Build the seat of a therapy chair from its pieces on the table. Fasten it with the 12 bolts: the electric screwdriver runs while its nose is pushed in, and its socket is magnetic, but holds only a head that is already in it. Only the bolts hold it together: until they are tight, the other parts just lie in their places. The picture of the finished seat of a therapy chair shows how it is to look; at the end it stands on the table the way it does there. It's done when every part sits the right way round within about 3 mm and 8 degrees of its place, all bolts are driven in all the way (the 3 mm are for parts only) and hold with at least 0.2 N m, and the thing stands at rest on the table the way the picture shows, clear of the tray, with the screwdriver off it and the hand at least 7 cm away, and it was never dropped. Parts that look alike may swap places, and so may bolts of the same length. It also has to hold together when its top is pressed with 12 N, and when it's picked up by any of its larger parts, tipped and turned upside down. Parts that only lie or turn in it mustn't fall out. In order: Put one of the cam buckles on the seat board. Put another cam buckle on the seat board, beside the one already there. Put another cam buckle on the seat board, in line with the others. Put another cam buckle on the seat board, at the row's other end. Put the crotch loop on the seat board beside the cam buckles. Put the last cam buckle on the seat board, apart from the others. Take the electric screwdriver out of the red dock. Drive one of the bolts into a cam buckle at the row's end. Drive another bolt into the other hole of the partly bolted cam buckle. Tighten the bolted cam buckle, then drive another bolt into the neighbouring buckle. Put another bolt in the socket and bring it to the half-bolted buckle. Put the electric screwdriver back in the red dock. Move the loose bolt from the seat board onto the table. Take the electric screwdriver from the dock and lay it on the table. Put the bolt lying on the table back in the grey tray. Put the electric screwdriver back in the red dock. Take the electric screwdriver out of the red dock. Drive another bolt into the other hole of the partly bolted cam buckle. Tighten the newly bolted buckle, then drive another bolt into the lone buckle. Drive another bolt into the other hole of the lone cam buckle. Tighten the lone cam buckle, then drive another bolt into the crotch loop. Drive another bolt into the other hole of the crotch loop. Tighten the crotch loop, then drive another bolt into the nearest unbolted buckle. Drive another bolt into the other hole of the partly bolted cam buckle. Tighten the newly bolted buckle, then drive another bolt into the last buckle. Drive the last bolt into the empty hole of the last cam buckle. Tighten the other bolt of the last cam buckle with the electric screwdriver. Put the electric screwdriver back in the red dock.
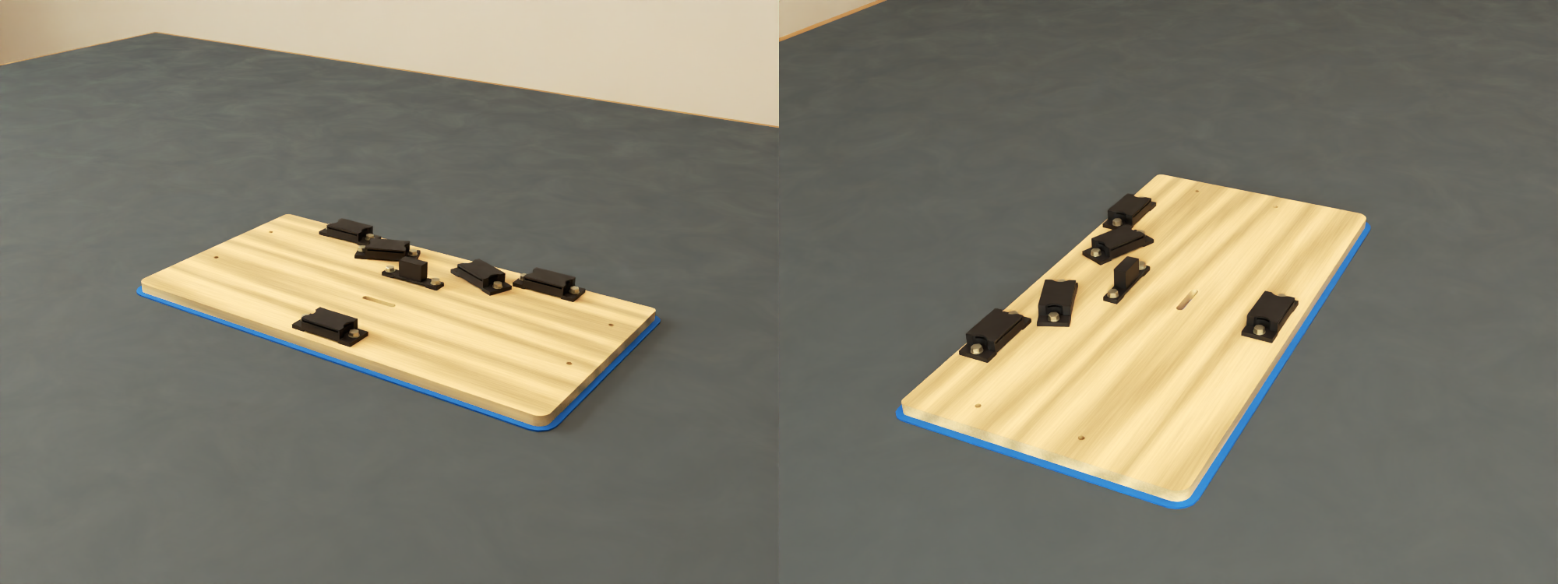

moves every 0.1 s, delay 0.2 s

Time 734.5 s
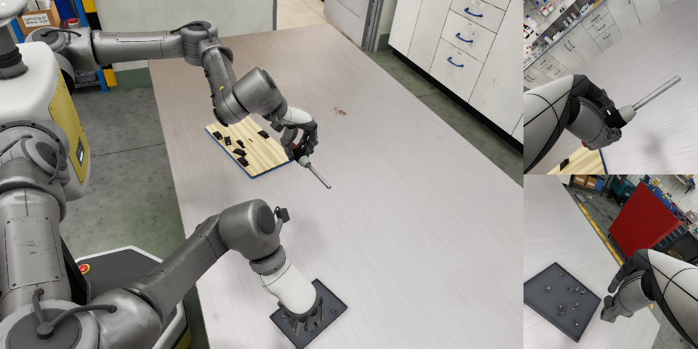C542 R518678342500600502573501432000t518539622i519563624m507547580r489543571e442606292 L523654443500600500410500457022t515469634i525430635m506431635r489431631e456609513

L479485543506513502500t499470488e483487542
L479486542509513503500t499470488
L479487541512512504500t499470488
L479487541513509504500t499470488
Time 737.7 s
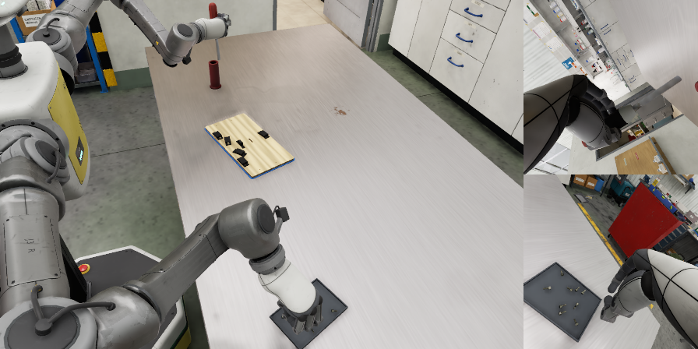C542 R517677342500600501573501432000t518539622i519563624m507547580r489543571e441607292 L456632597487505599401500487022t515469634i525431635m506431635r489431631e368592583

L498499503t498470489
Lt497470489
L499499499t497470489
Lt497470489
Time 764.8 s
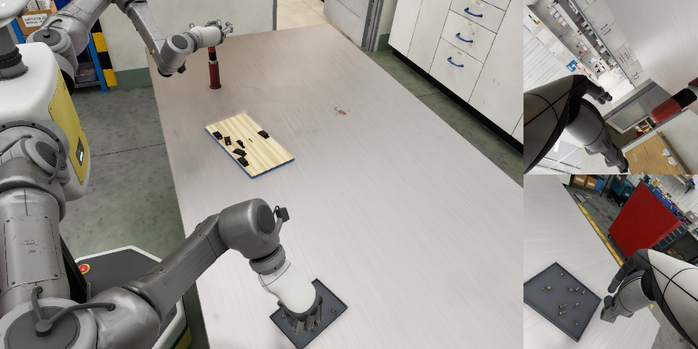C542 R517677342500600501573501432000t518539622i519563624m507547580r489543571e441607292 L455631582487500599401498487104t509510633i525391636m507387635r489456573e379593582

hold
hold
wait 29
L499499500498500500500t501495501i500499499m500503500
L499498502494500501500t501491501i500502499m500507500
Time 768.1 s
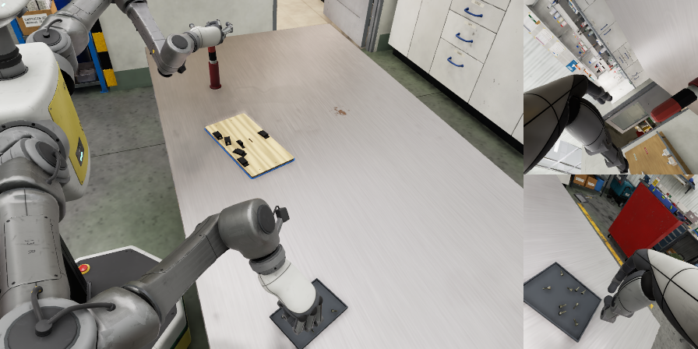C542 R517677342500600501573501432000t518539622i519563624m507547580r489543571e441607292 L455631582487500599401498487104t509511633i525391636m507387635r489457571e379593582

L499497504488499503500t502489500i500505499m500510500
L500495506480499505500t502489500i501507499m500511500
L500494507474499505500t502490500i501508499m500511500
L500493508472498505500t502490500i500509500m500511500
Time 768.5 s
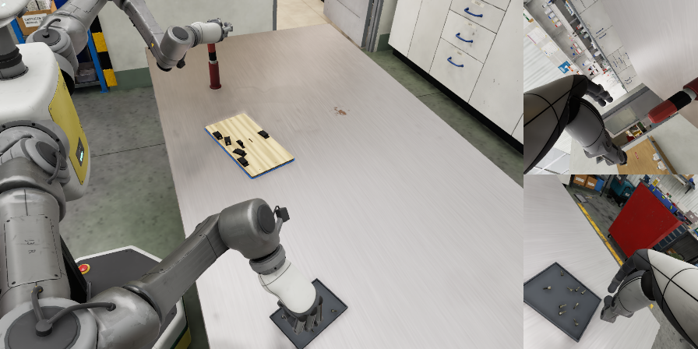C542 R517677342500600501573501432000t518539622i519563624m507547580r489543571e441607292 L456631584485517597401491486085t511499634i525397635m507397635r489457571e374589582

L501493509471497505500t502489500i500510500m500511500
L502494510470497505500t502490500i500511500m500511500
L501495511470496505500t501496500i500510500m500505500
L501495512470495504500t500497500i500505500m500505500
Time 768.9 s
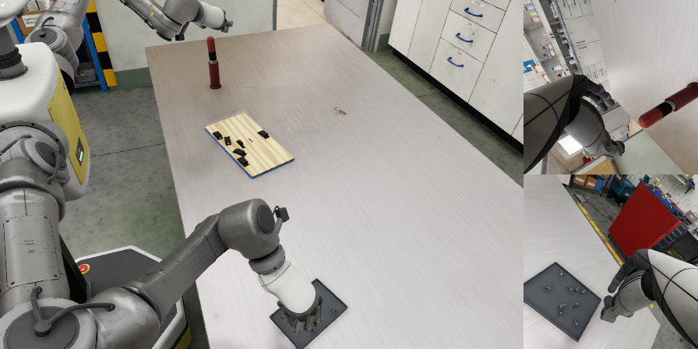C542 R517677342500600501573501432000t518539622i519563624m507547580r489543571e441607292 L456630587478554581403477489059t513486634i526410635m507411635r489457571e365583581

L501495512471494503500t499500500i500501500m500501500e496490497
L500497512471493502500t501489499i499504500m500506499r500500498
L500497513471494502500t502476496i499511499m500511498r500500497
L501498513471497501500t503467492i499517497m500517496r500500497
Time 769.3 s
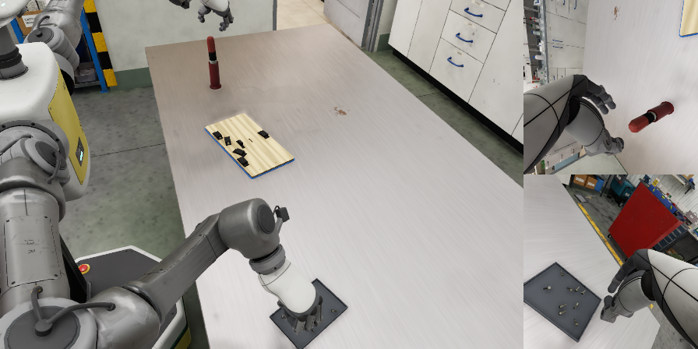C542 R517677342500600501573501432000t518539622i519563624m507547580r489543571e441607292 L457630591468582548406468493051t513482634i526415635m507416635r489457571e362579580

L501499513471501499500t499508501i501498500m500497501r500500502
L499500513472504497500
L498500513473507495500i501489502
L499500513474511494500
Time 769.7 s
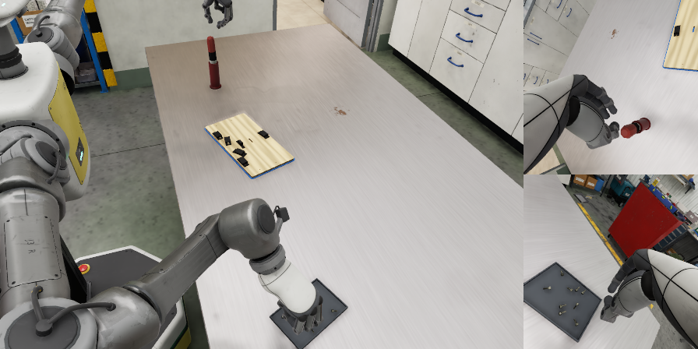C542 R517677342500600501573501432000t518539622i519563624m507547580r489543571e441607292 L457630596468594509406467508037t515473633i526420635m507420635r489457571e364579580

L500501512476514494500
L500502511479517494500
L500503510485520493500
L499503509492523490500e529509499
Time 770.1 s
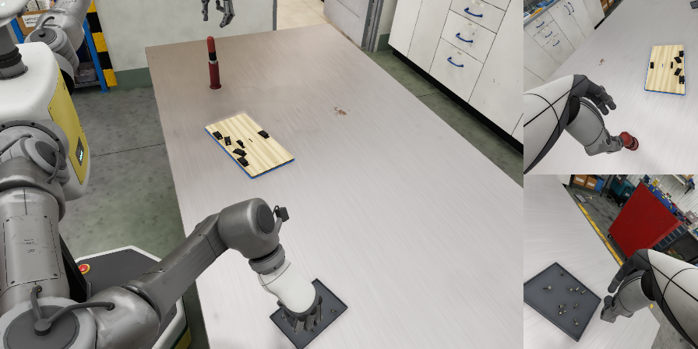C542 R517677342500600501573501432000t518539622i519563624m507547580r489543571e441607292 L458631600476595480408484537050t513482634i526416636m507417635r489457572e372583581

L499503507499524488500
L498502506505524487500
L498503507508524487500
L498503507509524488500
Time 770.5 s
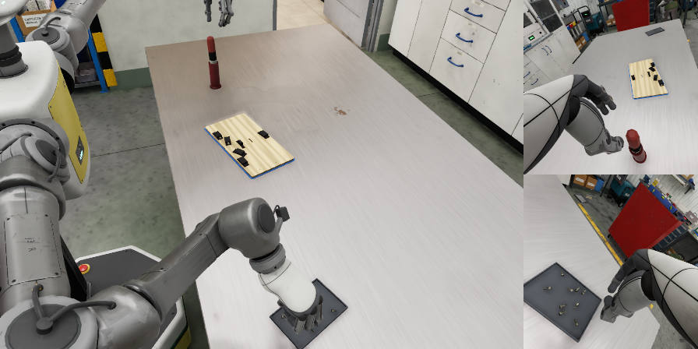C542 R517677342500600501574501432000t518539622i519563624m507547580r489543571e441606292 L458633605486598484426500567050t513482634i526416636m507417635r489457572e380587581

L498503505509521490500
L499502504507515493500
L499501502504510496500
L499500501
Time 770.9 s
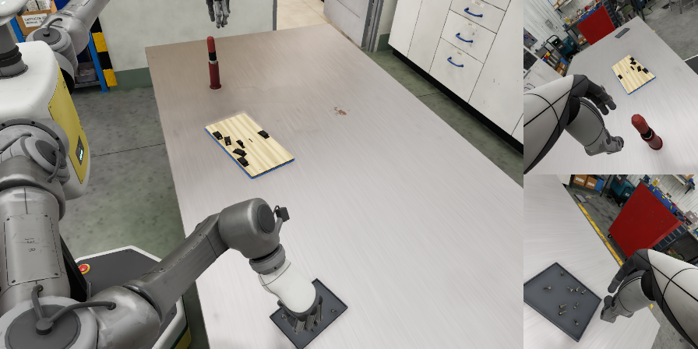C542 R517677342500600501573501432000t518539622i519563624m507547580r489543571e441606292 L459634608499600499450500586050t513482634i526416636m507417635r489457572e382588581

hold
hold
hold
hold
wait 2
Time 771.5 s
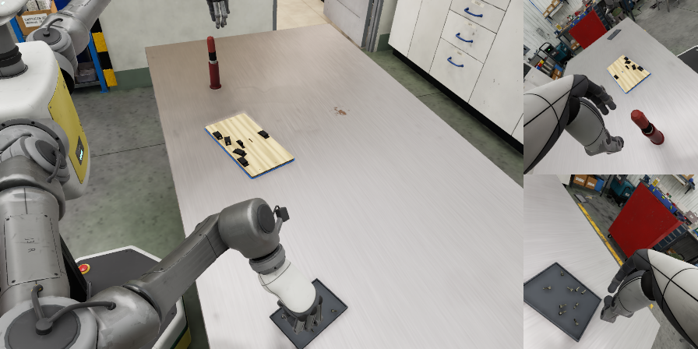C542 R517677342500600501573501432000t518539622i519563624m507547580r489543571e441606292 L459635609500600500453500588050t513482634i526416636m507417635r489457572e382589581

hold
hold
hold
L499499499
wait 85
L498500498501499499500
L496503496501496499500
L492506492501491499500
L489512486502484498500
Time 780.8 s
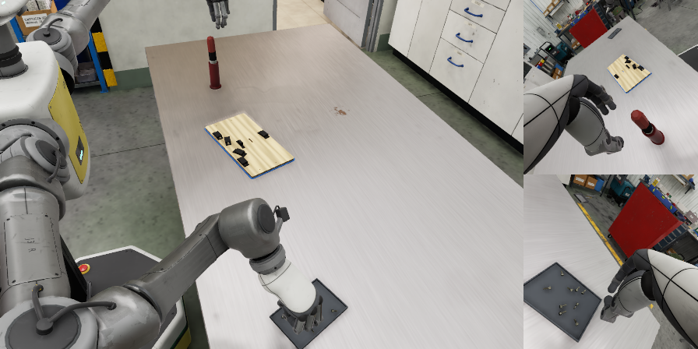C542 R518677342500600501573501432000t518539622i519563624m507547580r489543571e441606292 L458635608500600501451499587050t513482634i526416636m507417635r489457572e379588581

L486517483503481497500
L486522485503482497500
L490526489502486498500
L496530495501493498500
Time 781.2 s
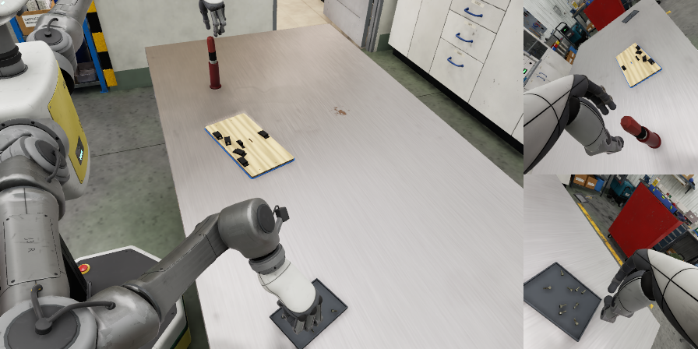C542 R517677342500600501573501432000t518539622i519563624m507547580r489543571e441606292 L454643602502600506431497572050t513482634i526416636m507417635r489457572e360587582

L499533499e501504500
L500533501
L499530501
L498527501500499500500
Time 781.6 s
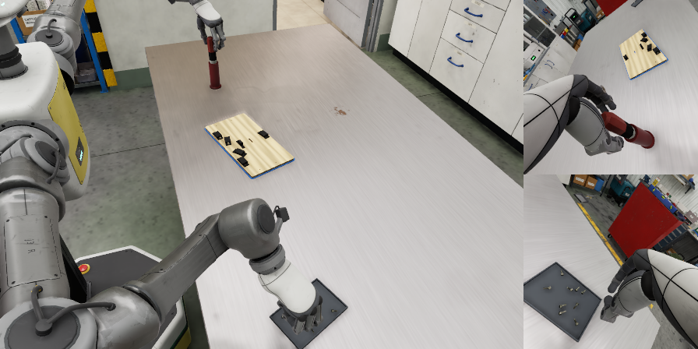C542 R517678342500600501573501432000t518539622i519563624m507547580r489543571e441607292 L453657601503600507426497567050t513482634i526416636m507417635r489457572e358588582

L499522501
L500516501
L500509501
L499505500
